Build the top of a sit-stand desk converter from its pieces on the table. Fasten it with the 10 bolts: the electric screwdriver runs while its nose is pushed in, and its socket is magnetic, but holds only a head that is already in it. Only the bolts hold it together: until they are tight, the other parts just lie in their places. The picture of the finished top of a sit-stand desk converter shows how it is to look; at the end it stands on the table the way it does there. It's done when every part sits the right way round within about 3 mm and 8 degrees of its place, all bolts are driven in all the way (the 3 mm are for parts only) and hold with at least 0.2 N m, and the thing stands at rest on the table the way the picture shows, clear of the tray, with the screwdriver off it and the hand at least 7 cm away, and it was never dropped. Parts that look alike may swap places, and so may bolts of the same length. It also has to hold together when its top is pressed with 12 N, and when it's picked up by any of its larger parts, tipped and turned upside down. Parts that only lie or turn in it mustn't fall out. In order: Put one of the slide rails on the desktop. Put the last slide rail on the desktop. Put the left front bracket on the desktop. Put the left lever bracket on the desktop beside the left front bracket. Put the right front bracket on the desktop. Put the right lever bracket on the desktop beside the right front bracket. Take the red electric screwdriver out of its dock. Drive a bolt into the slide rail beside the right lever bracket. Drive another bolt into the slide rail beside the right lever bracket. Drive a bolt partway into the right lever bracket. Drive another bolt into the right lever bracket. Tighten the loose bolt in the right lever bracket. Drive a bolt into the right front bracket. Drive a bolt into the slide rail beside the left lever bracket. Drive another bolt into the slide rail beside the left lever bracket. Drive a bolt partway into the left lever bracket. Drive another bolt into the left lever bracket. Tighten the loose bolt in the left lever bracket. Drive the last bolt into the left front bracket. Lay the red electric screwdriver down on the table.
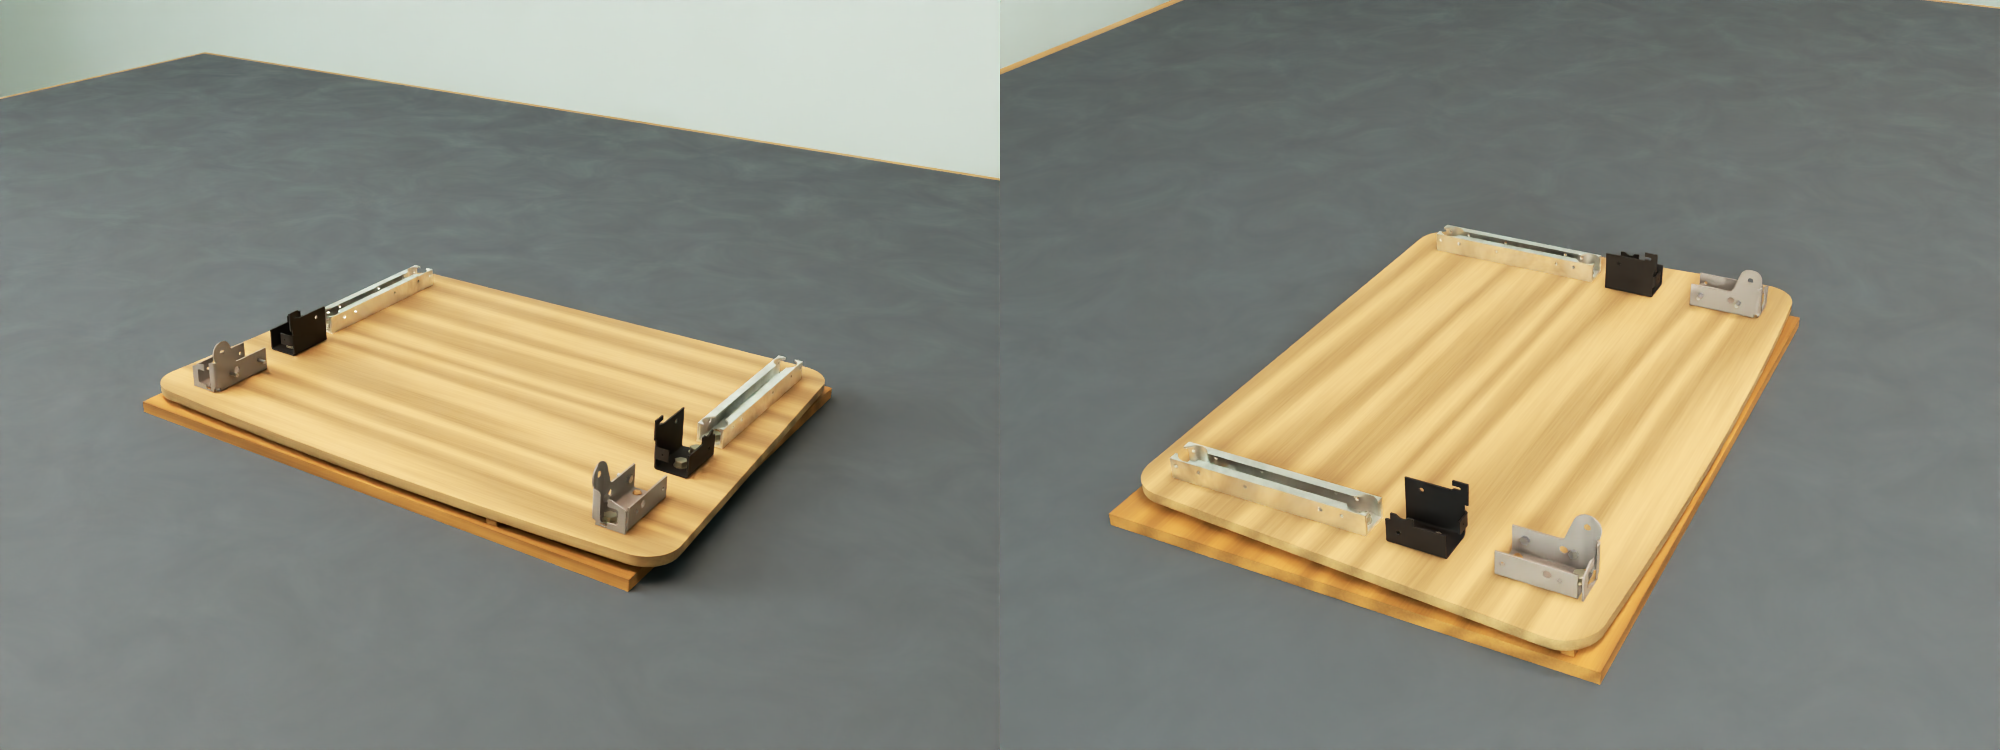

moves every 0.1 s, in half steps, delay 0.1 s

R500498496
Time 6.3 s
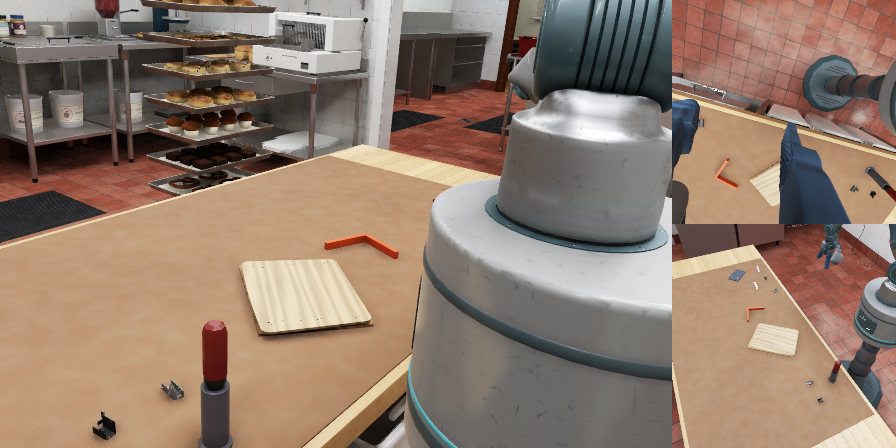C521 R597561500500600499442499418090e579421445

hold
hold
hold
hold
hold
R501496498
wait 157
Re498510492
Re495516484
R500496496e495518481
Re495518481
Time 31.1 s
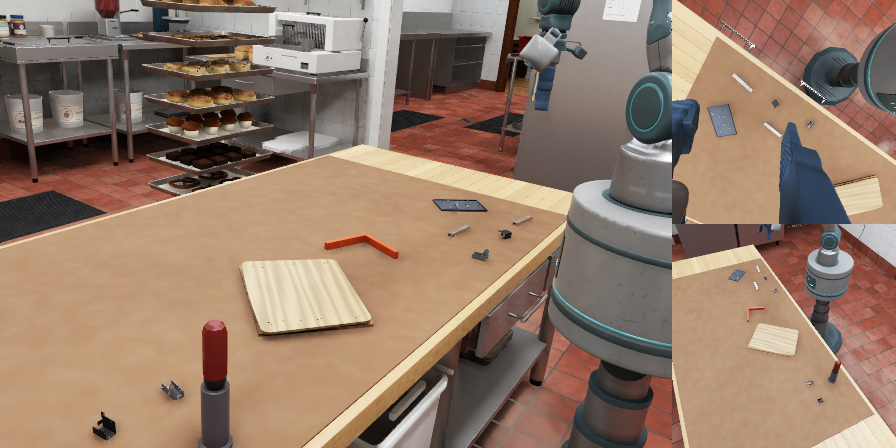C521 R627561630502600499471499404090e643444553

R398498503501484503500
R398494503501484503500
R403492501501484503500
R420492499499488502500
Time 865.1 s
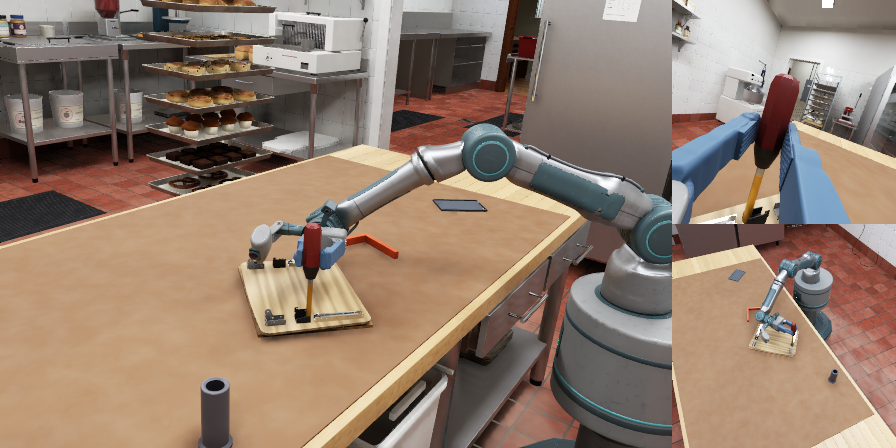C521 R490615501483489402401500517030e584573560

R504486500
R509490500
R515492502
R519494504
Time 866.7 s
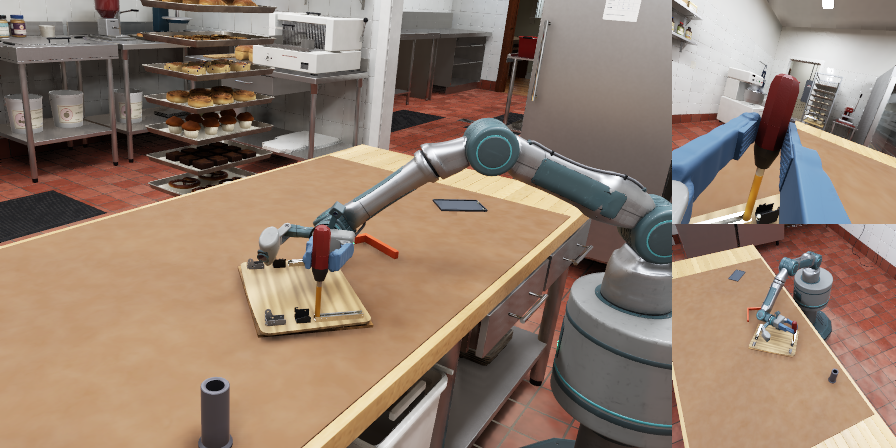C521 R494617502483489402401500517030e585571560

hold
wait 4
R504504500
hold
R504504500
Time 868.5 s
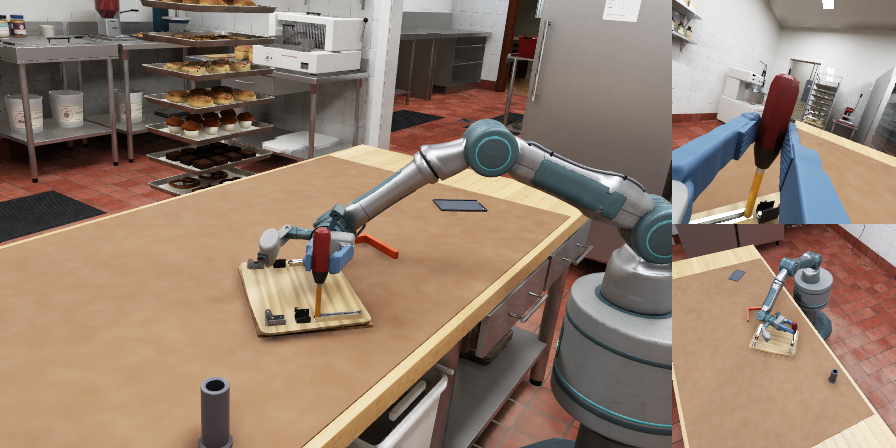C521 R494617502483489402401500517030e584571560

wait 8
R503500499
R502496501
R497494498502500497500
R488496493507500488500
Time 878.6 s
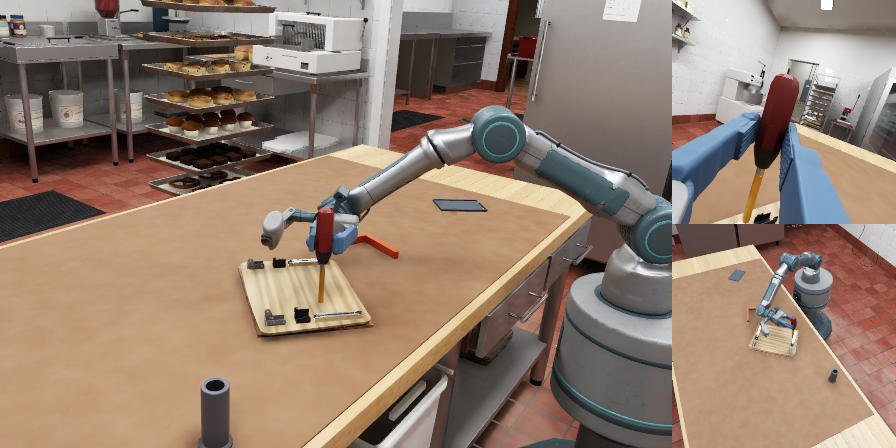C521 R496607505481489402402500519030e588564561

R554482596495522502500
R562492603495524502500
R562498606495528502500
R564496607496528503500
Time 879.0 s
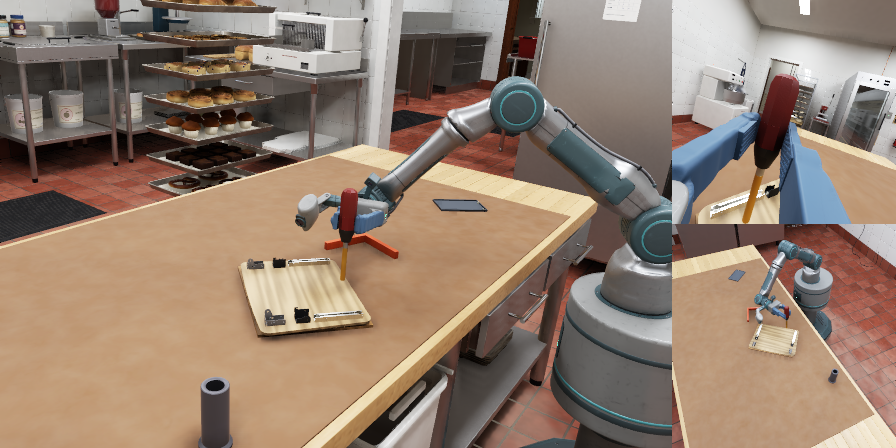C521 R507604526464486408407500537030e598549570

R564496607496528503500
R562496603496528503500
R558498597496526503500
R555498595496524503500
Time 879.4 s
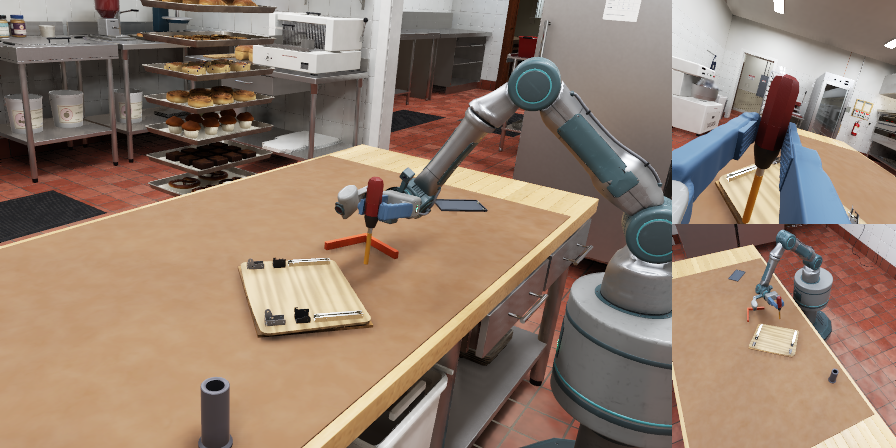C521 R520604548445483418417500556030e609539579

R556496597496526503500
R560494602496530503500
R563494604496530503500
R565498605498530503500
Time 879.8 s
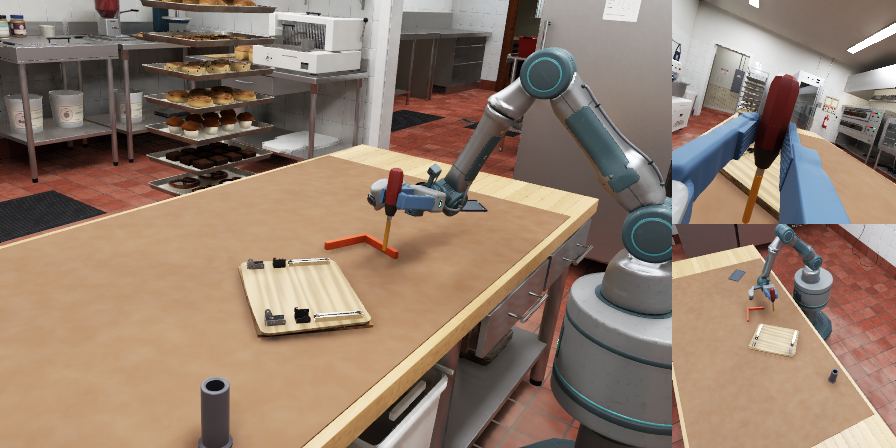C521 R533604568429480432431500572030e618534588

R563500604499530502500
R564498600497530501500
R565498598497530501500
R565498601499530502500
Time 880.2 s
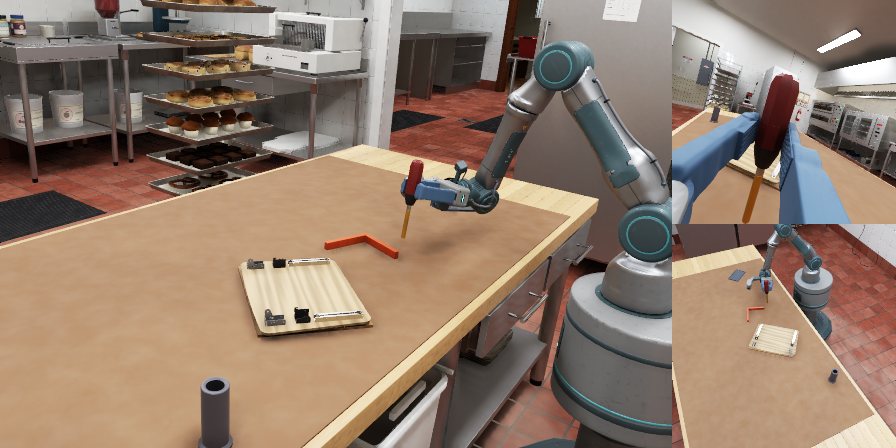C521 R546604590416479450448501586030e628531596

R564496600499530502500
R562494599499532502500
R561496600499532502500
R559498599499532502500
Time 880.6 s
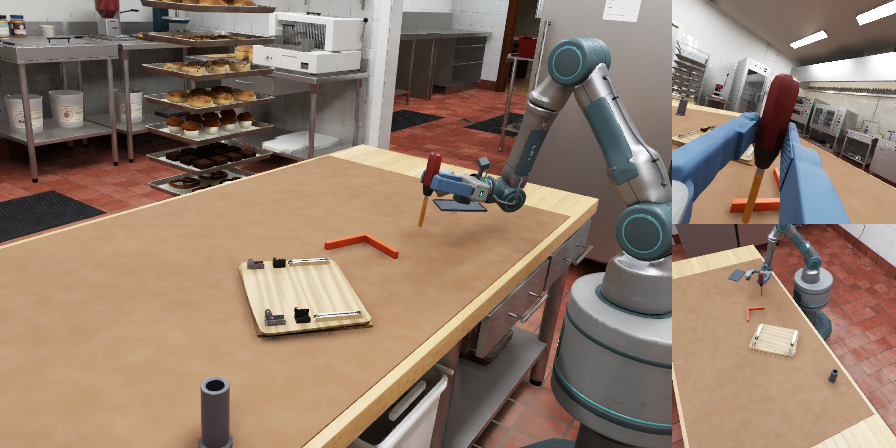C521 R560604611407478470469500595030e639529604

R560500598498530499500
R561498596498532499500
R564498595498532499500
R564498595500532500500
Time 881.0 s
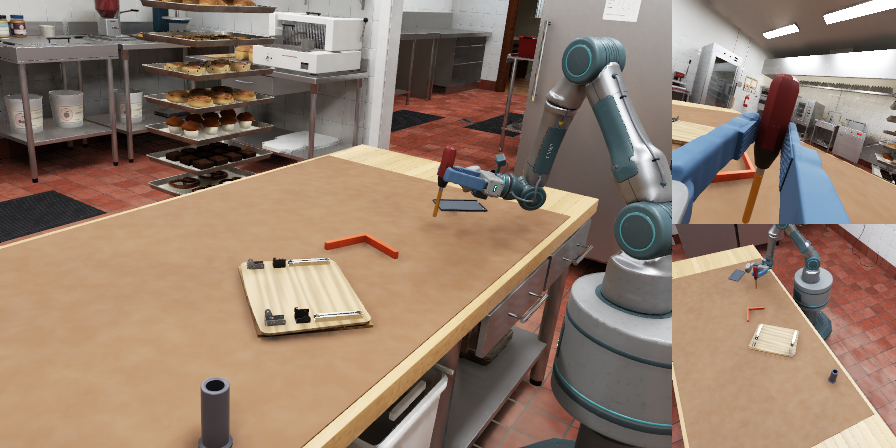C521 R573604632403479492492501600030e649528609

R562496599501532498500
R562496599499532497500
R562496599499532497500
R561498596498532499500
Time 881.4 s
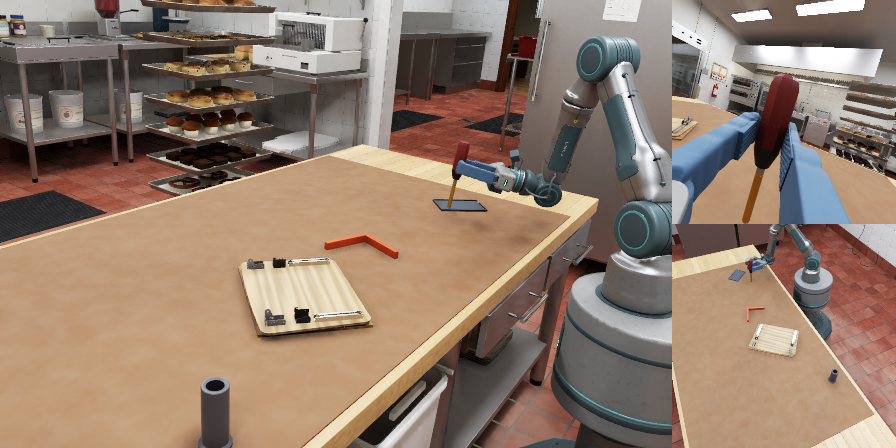C521 R587604652403480514514501599030e659527613

R559498595499532497500
R558498594499532497500
R554494592499532497500
R552496591497530496500
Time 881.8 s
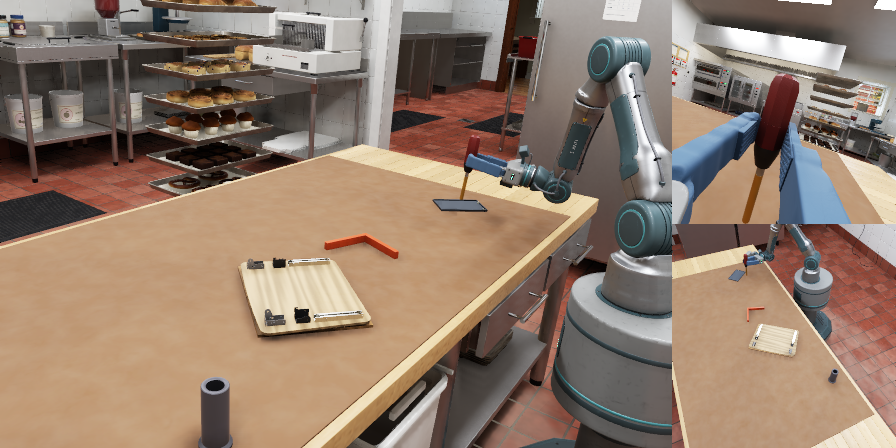C521 R599604672408482536536501593030e666527615

R553498594497530496500
R556498597499532497500
R556498600497534496500
R555500595498532495500
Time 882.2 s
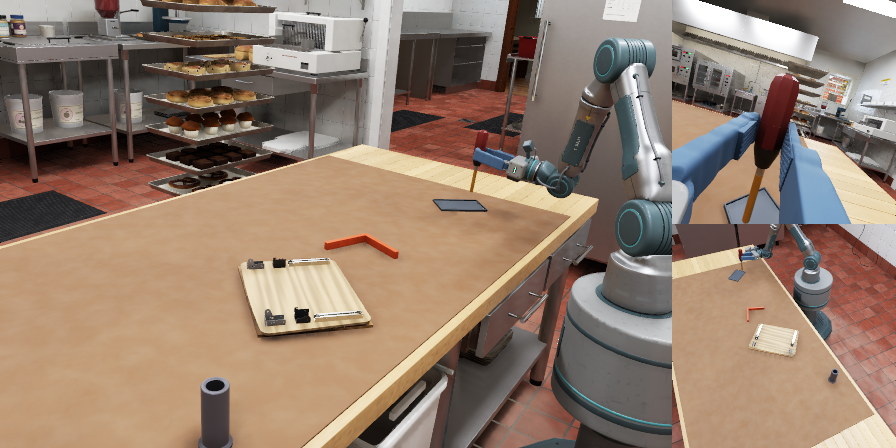C521 R611604693418485555556501583030e670528616

R548510582497526496500
R538520567499520497500
R521528541498512499500
R508528518500506500500
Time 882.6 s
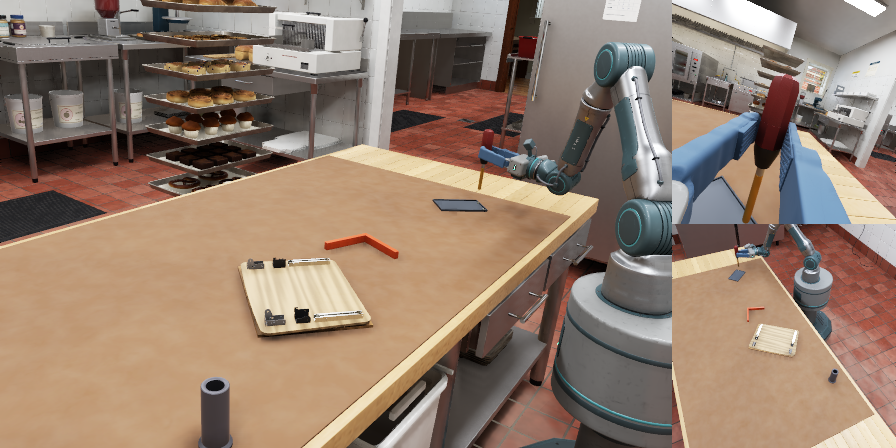C521 R620609709428489569569500572030e672532621

R503526504
R501520498
R501512498
R499506497
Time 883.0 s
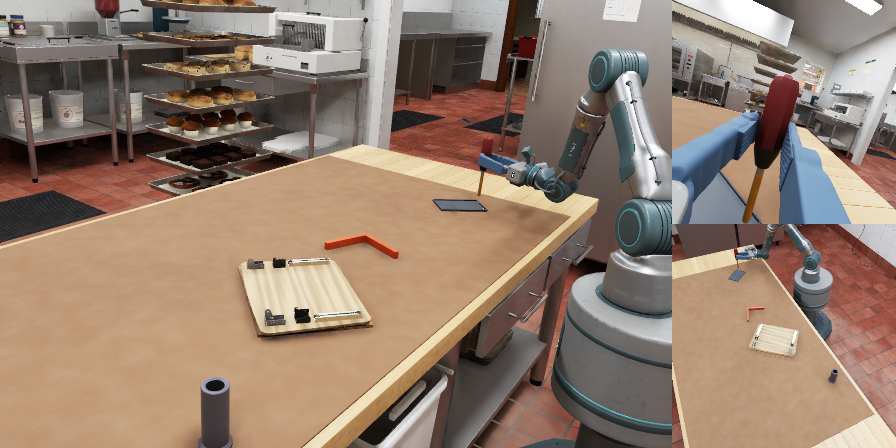C521 R621614710429488569570500571030e672535624

hold
hold
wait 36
R501498498
R505506498500504500500
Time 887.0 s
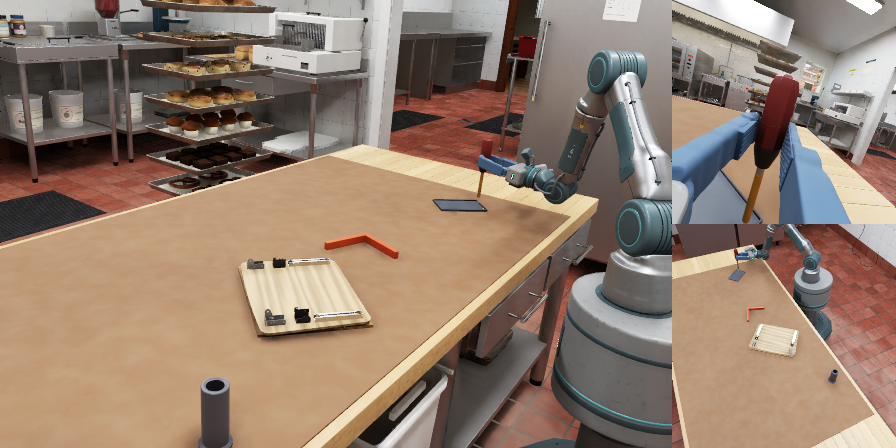C521 R620614710429488569570500571030e671536625

R508516498
R504516497500504500500
R501510498499502502500
R499504497
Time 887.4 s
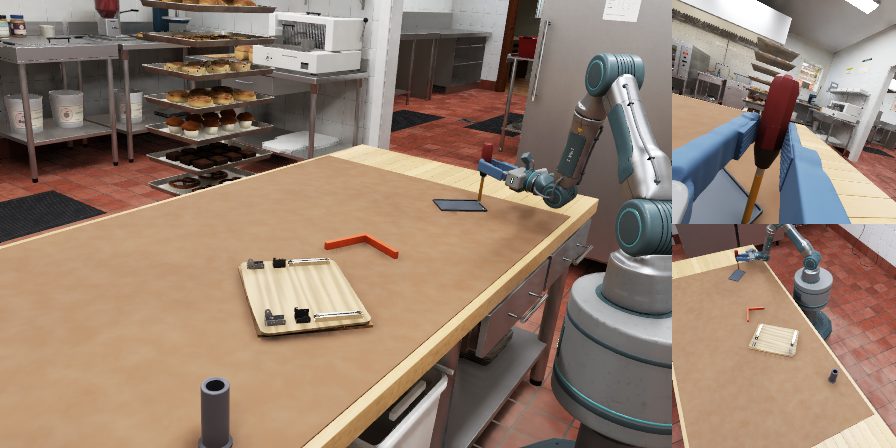C521 R621618710431489571572500570030e671537627

R500500496
hold
R497496496
R497496496
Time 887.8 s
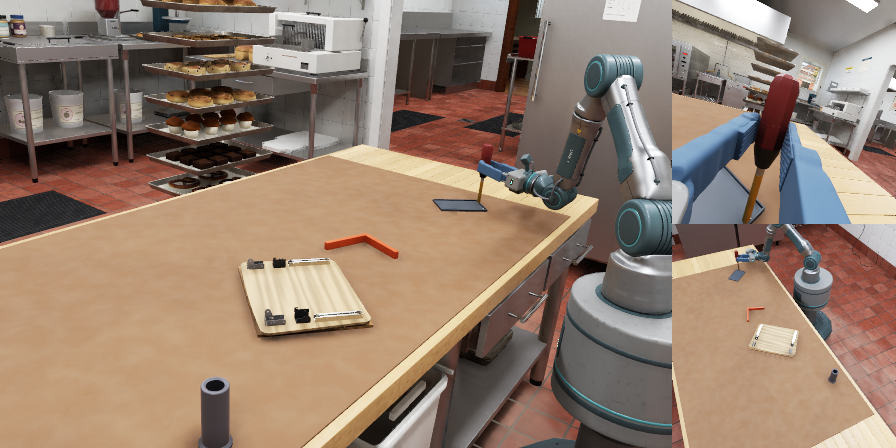C521 R621619710431489571572501570030e671538628

hold
hold
hold
hold
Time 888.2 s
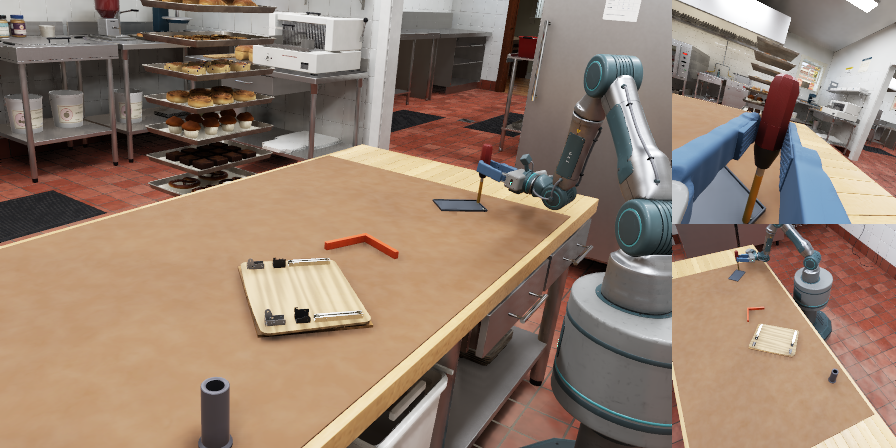C521 R621619710431489571572501570030e671538628

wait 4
R500496496
R499496493
R498496487
R496496486
R496496486
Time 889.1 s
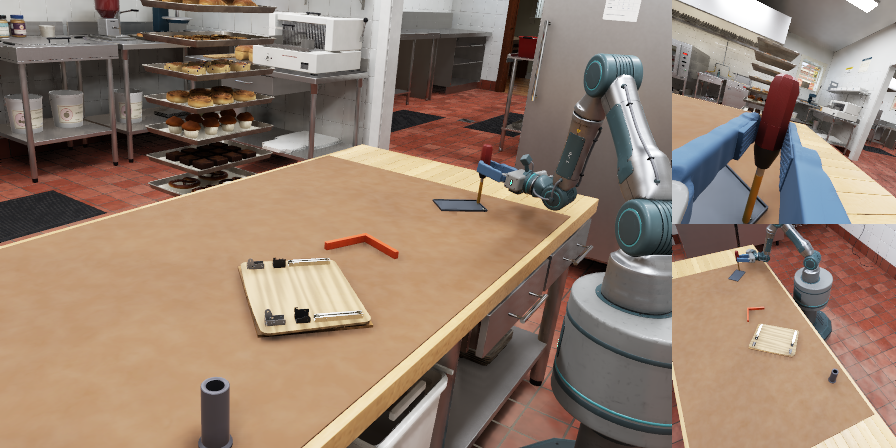C521 R621619709431489571572501570030e670538627

R496496486
R498494487
R499492493
R502486497
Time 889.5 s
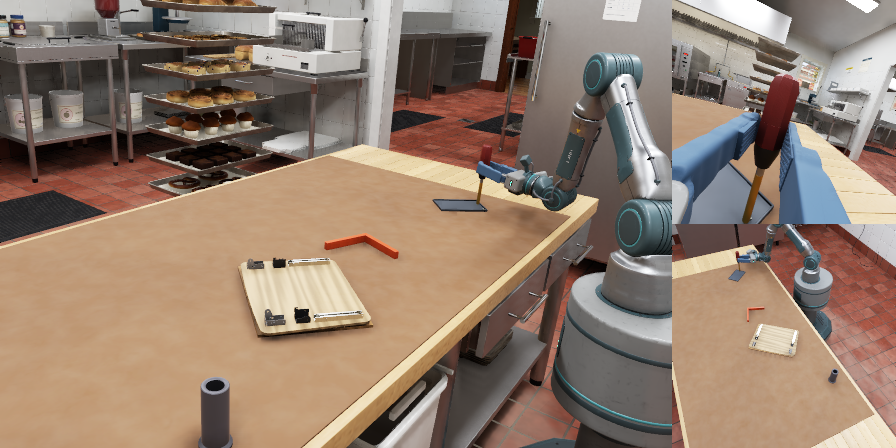C521 R620619706431489571572501570030e670537627

R501480498
R502470497
R502470497
hold
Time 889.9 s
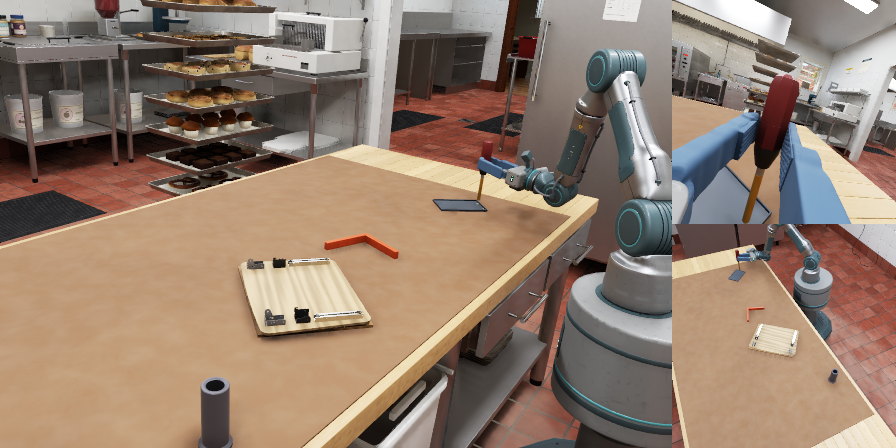C521 R620614706431489571572500570030e670534623

R499492497
hold
hold
hold
hold
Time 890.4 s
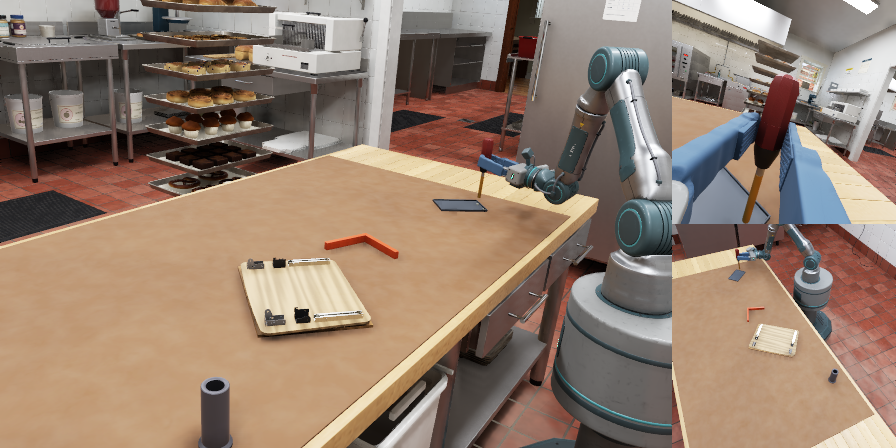C521 R620613706431489571572501570030e670533623

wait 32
R499496497501496498500
R497492494504488497500
R491490488506474497500
R485488482510458494500
R481492476515446490500
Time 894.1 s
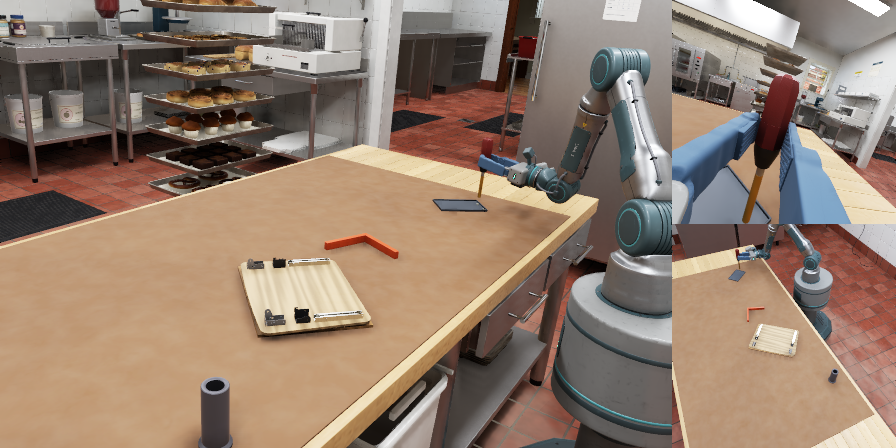C521 R619613705424488564565498576030e672534624

R480494470517440486500
R478498465516436484500
R478500461518434480500
R481504460519438478500
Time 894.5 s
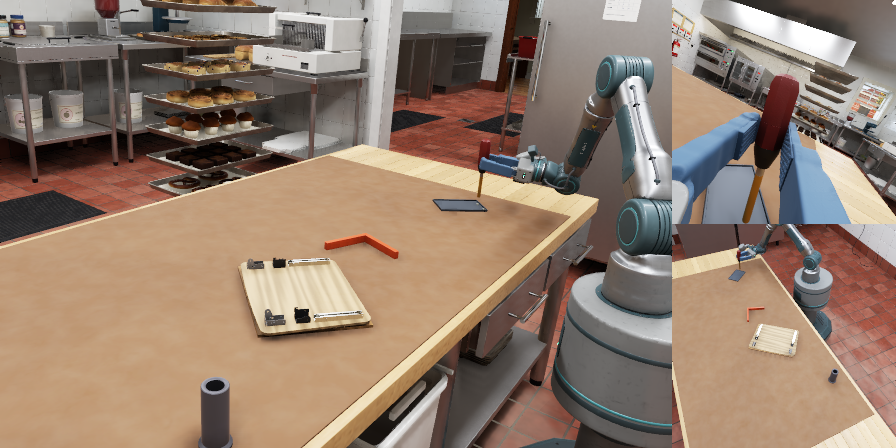C521 R614612700404492525526484595030e678539629

R483506461518442476500
R481506460519444474500
R483510456520444472500
R482512454519444470500
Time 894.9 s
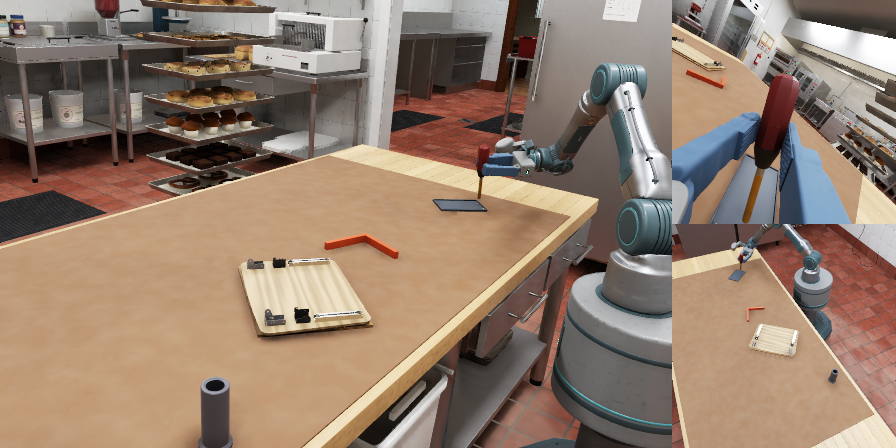C521 R611614692402509481479471593030e677544633

R486516451521446466500
R491518451524448465500
R494520453523452467500
R498524455524456465500
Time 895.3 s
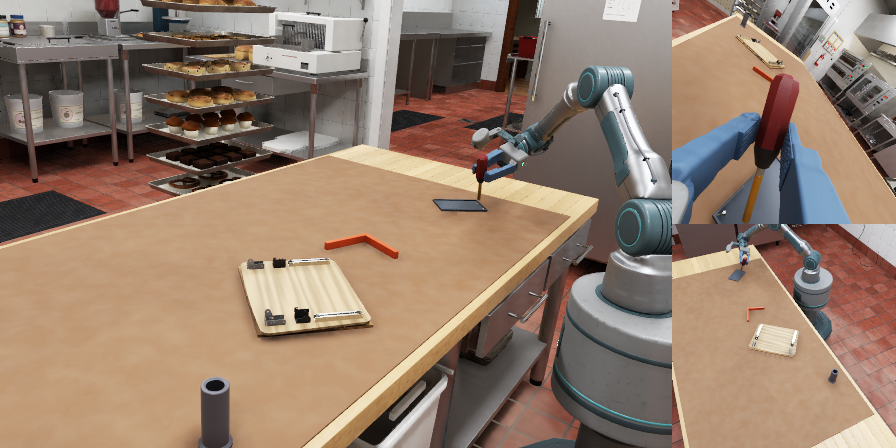C521 R608619681426540446433469568030e667545634

R501530453528456463500
R504530452529456461500
R505530457529460461500
R507532463530464462500
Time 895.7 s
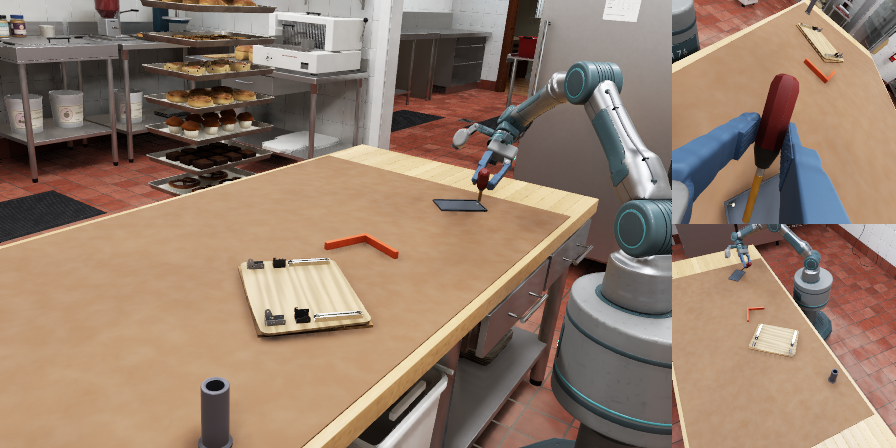C521 R608625673456564437411478541030e659543630

R510536466530468462500
R511534476527474467500
R509526491518484480500
R505518503508492490500
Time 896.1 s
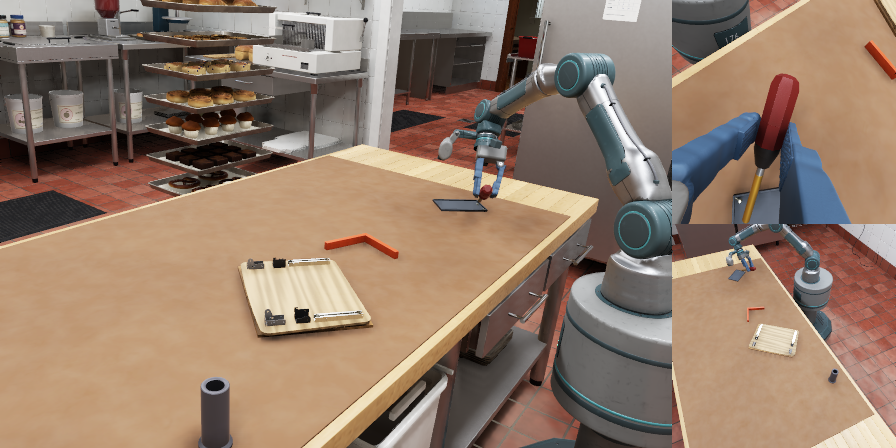C521 R610633667490584446401498516030e651538622

R502516508
R502512508
R503508506
R501502503
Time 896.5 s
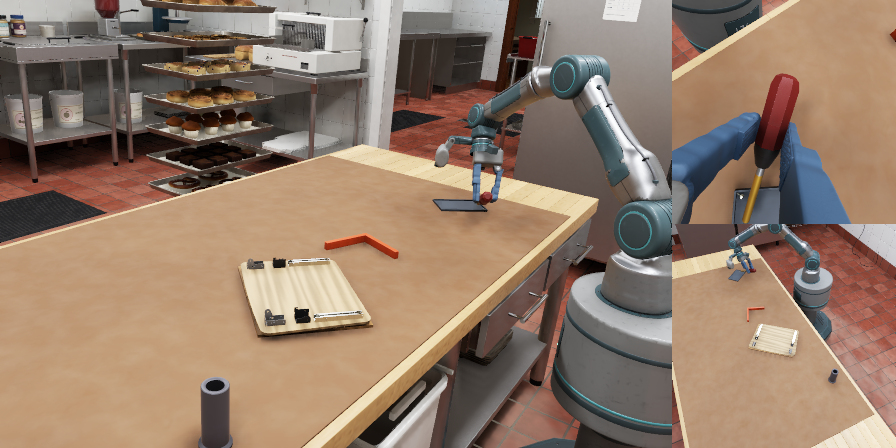C521 R611638668495586449401502512030e649539623

hold
hold
hold
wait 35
R502496501501500498500
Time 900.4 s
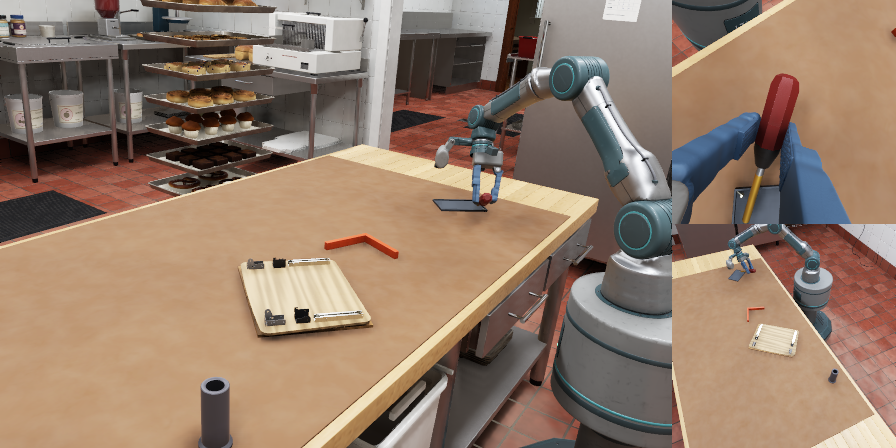C521 R611639669495586449401502512030e649540623

R503500506
R503502511501498498500
R504502509
R502500505
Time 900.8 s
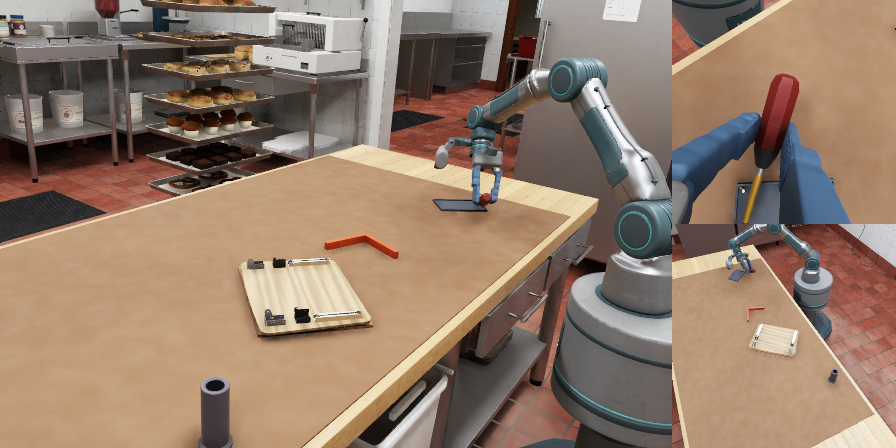C521 R611639671496586449401503511030e648541625

R501498503
R500496500
hold
hold
hold
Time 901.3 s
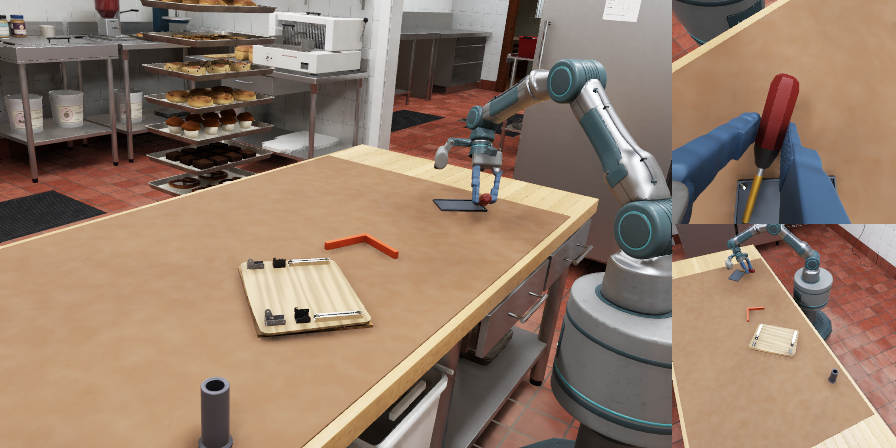C521 R611640672496586449401503511030e648542625

hold
hold
hold
hold
R501498498
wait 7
R500498500
R498498503
R499498506501500498500
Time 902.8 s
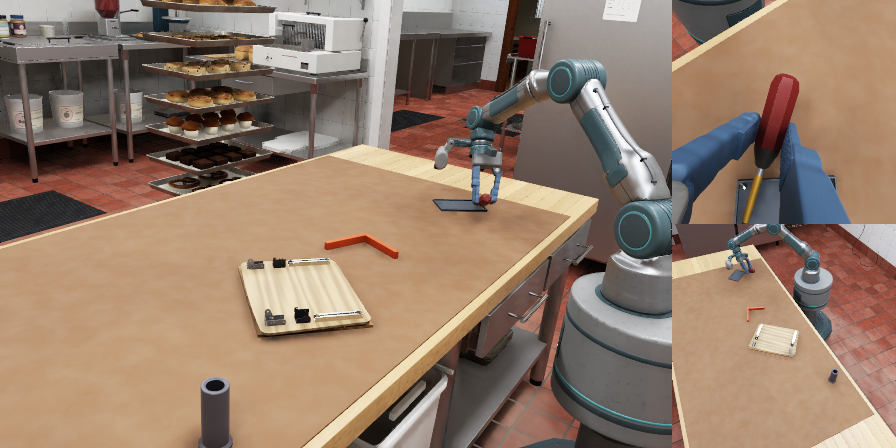C521 R611640672497586450401503511030e648542625

R502498505503500499500
R505498503
R507498504
hold
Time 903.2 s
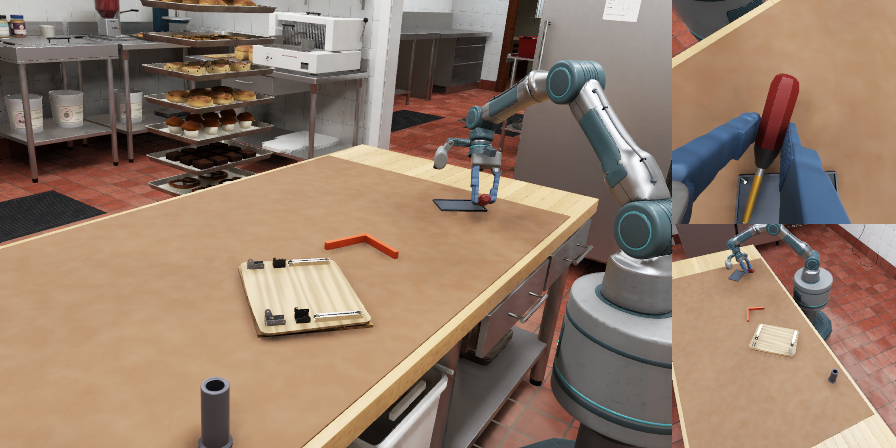C521 R611640673497587451401503511030e648543626

R499498502
R497498505500500500500
R500498512503500499500
R505498516
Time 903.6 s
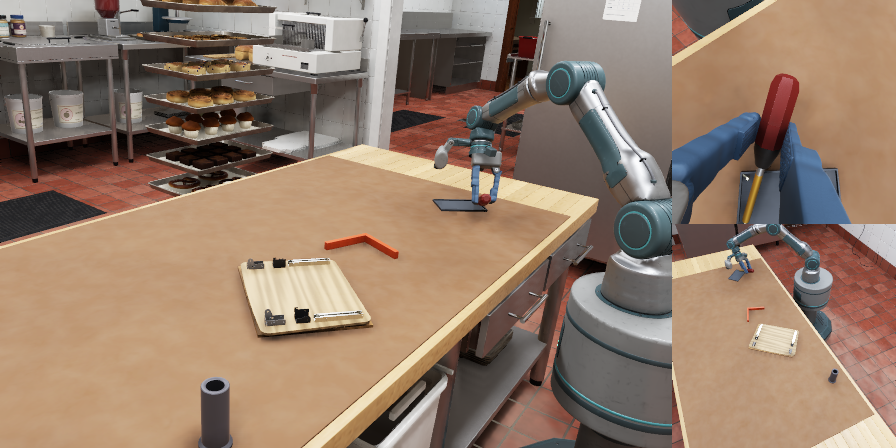C521 R612641675497587451401503511030e648543626

R504498518
R500498516
R499498511502500501500
R501498507
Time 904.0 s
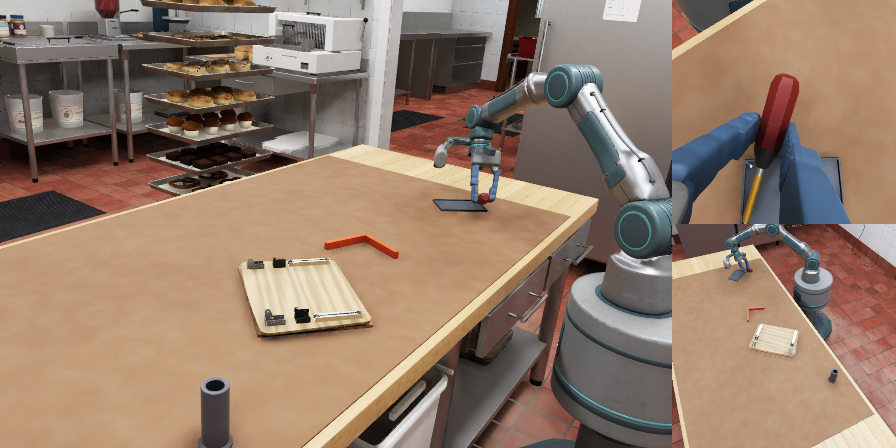C521 R612641679497588453401503511030e648546628

R501498507
R501498507500500500500
R499500502503500499500
R499502497504500497500
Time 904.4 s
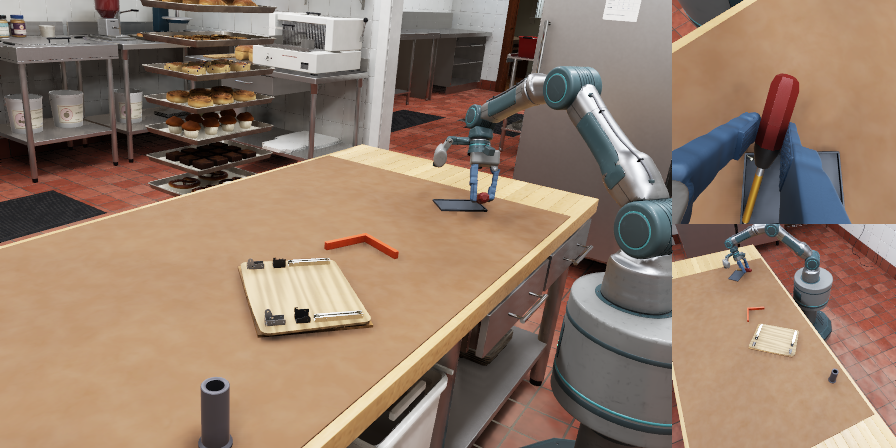C521 R612641681497588454401503511030e648547629

R500500496503500499500
hold
hold
hold
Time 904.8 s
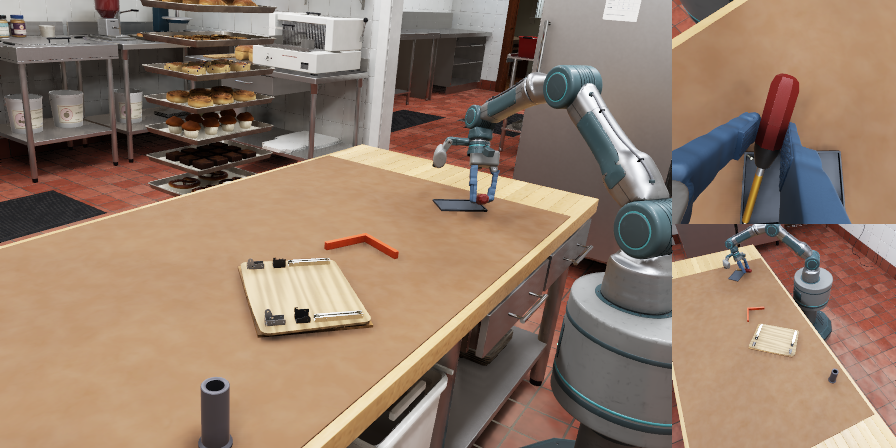C521 R612642681497590456401503511030e648546629

hold
hold
R501496498
R502496501
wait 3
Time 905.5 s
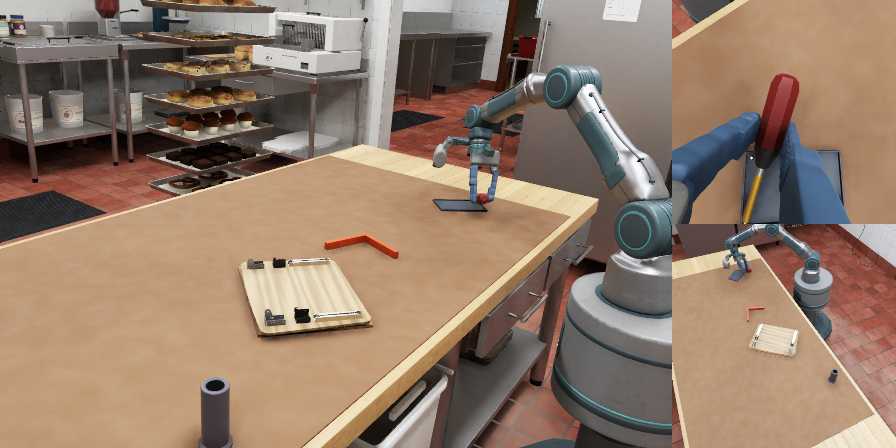C521 R612642681497589455401503511030e648546629

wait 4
R501496498500504512500
R500494500502510524500
R500492500503512531500
R500494500503512527500
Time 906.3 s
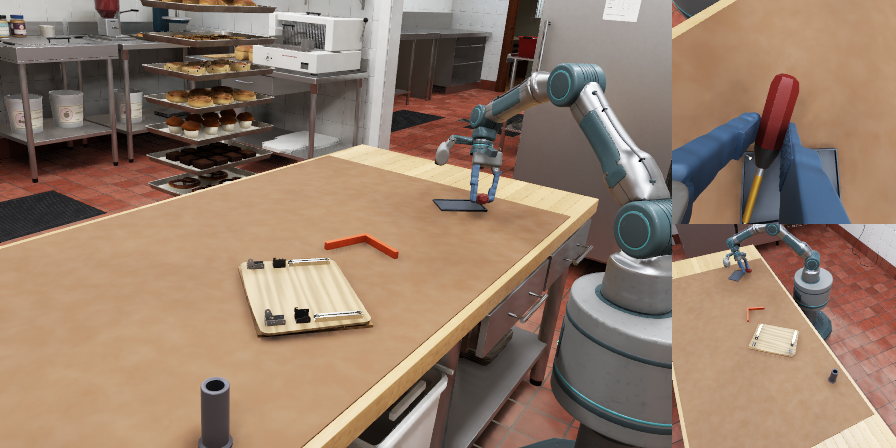C521 R612642681488589457401494514030e651544628

R501496498500504504500
R502498497496496482500
R502500497497490469500
R505502496497488469500
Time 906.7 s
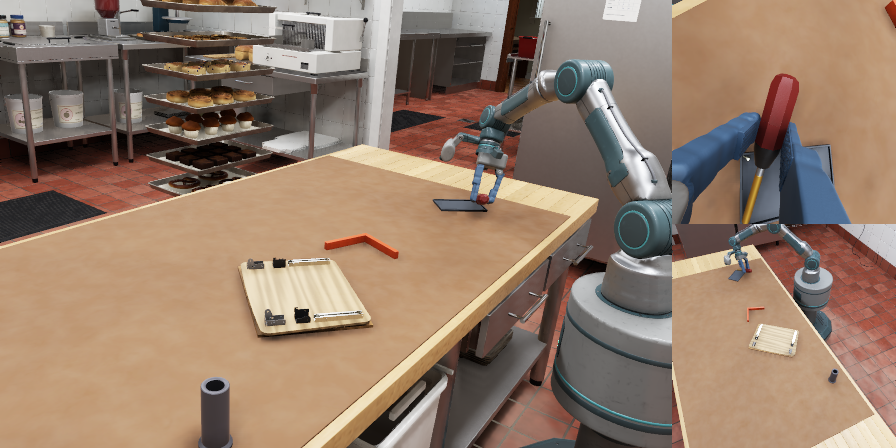C521 R611642681483589457402489516030e652543628

R504500497497488469500
R504502497495488468500
R504502497496488466500
R504502497498488471500
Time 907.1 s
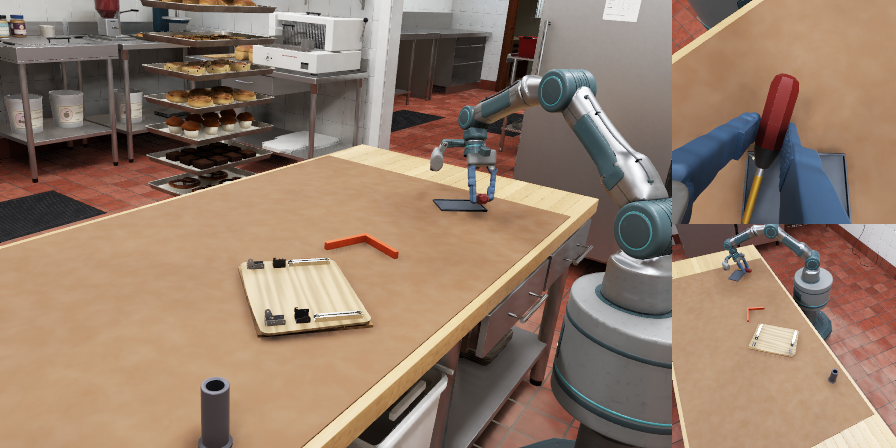C521 R612642681509588454401514508030e644550630

R501498498499496493500
R500494500502504517500
R499492502503508531500
R496492503505512532500
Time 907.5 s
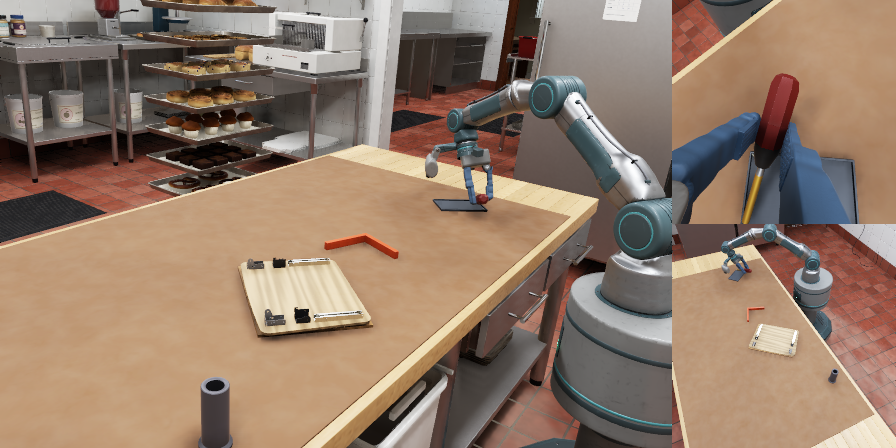C521 R612643681516587453402521505030e642552631

R496492503505514532500
R498492503505512532500
R499494502504508521500
hold
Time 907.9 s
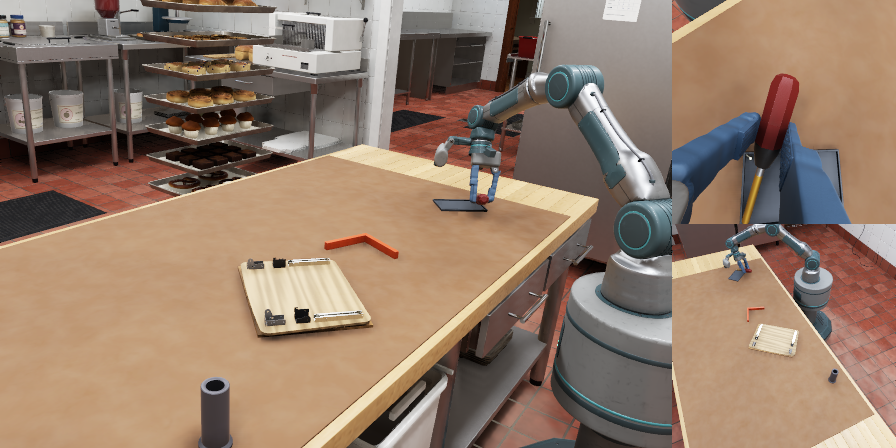C521 R612642681491589456401497513030e650545629

R500494496502502501500
R500490491
R499484481500500500500
R498482471
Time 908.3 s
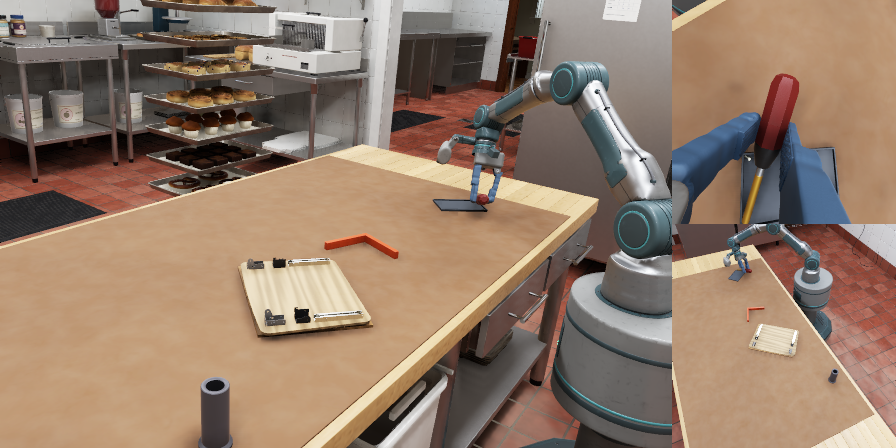C521 R612642681487589457401493515030e651543627

R497482469499498497500
R496482470499498497500
R498486478
hold
